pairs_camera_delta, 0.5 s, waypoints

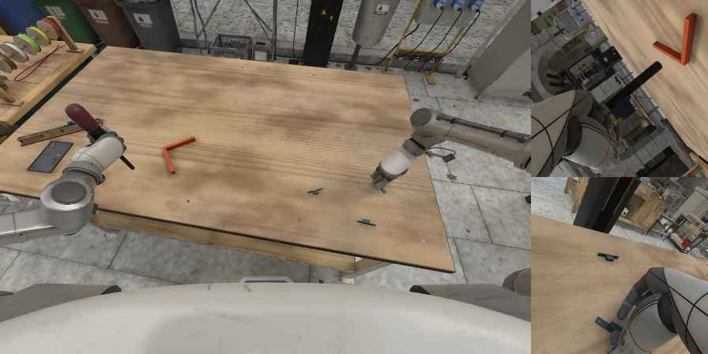R 414 28 762, 0 53 85, -84 46 -29, 7, tips 17 34 122, 18 68 124, 6 46 80, -11 43 71. L -454 -113 570, -70 -56 44, -71 54 -45, 0, tips 24 -69 112, 23 -45 69, 7 -43 69, -10 -40 63. Base. Head 0 58. Camera 679, 0 -53 -85

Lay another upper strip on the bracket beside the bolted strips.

R: position x=-1 y=+5 z=+8 rotation rx=+0.4 ry=+0.2 rz=+0.2 grip=+1 thumb thumb_x=+0 thumb_y=+0 thumb_z=+0 index index_x=+0 index_y=+0 index_z=+0 middle middle_x=+0 middle_y=+0 middle_z=+0 ring ring_x=+0 ring_y=+0 ring_z=+0 | L: position x=+0 y=+0 z=-1 rotation rx=-0.2 ry=+0.3 rz=-0.2 thumb thumb_x=+1 thumb_y=-2 thumb_z=-1 index index_x=-1 index_y=+1 index_z=+0 middle middle_x=-1 middle_y=-4 middle_z=-1 ring ring_x=+0 ring_y=-1 ring_z=-2 | base forward=+0 left=+0 turn_left=+0.0
